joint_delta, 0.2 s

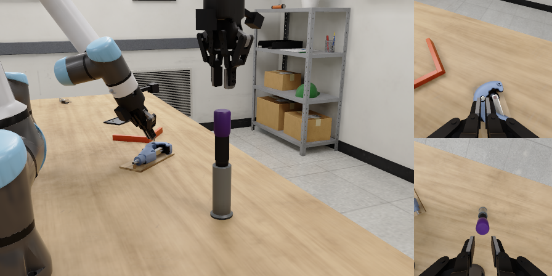R joints -10 -12 109 96 90 -27, 475 -357 1055, 0 0 -100, 30 -96 0, 28. L joints 41 16 125 154 116 61, 431 65 839, 44 20 -87, 40 -92 0, 6. Camera 148 -1066 1163, 37 89 -29, 92 -38 0

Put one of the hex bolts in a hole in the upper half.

L500501500502500500494
